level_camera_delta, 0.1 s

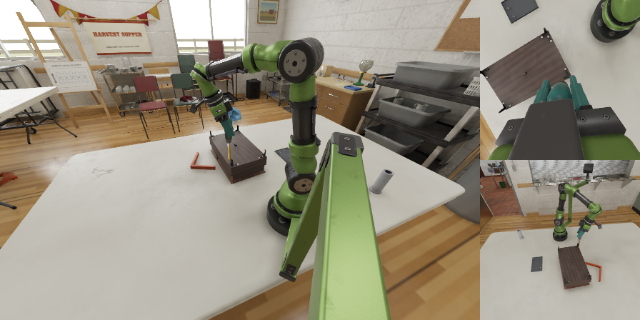R -39 299 588, 37 93 5, 15 0 -99, 39. Camera 561, 0 60 80, 100 0 0

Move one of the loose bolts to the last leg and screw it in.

R500501500500500500490
